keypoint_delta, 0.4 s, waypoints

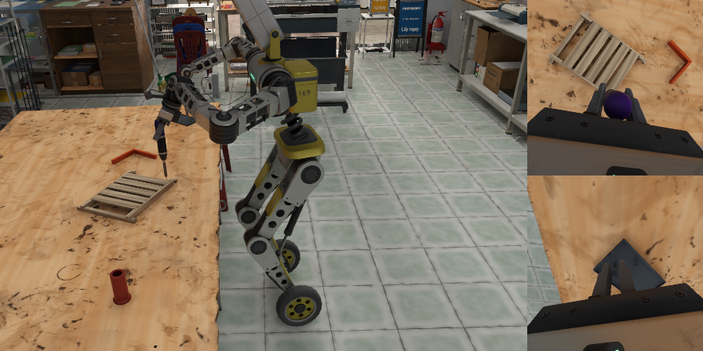R -381 852 2264, 0 100 -2, -94 -1 -34, 14. L -394 684 1610, -47 88 0, 0 0 100, 32. Base. Camera 1664, -1 47 88, 100 2 0

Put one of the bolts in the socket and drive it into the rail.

R501518507499499503498499506 L500499500501500469501500532
